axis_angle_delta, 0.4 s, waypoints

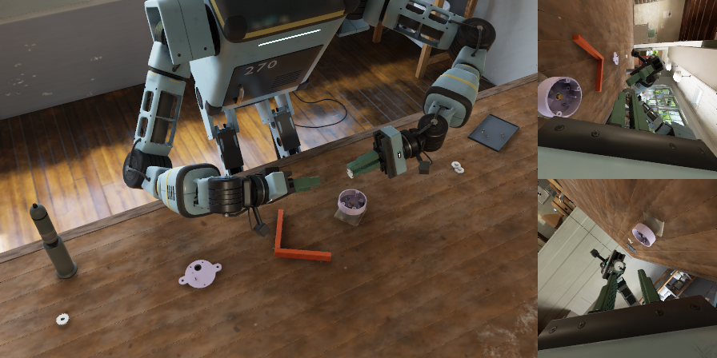R 487 -110 918, 2 96 -27, -56 -21 -80, 36. L 490 8 918, -5 -98 -21, -28 -19 94, 9. Base. Camera 1136 -537 1727, -62 31 -72, 44 90 1

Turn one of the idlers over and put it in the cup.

right position: -1.0 -2.7 -0.8; rotation: -1.00 0.02 0.02 17.1
left position: -0.1 -0.1 -1.0; rotation: 0.84 -0.50 -0.22 16.7; gripper: 0.0
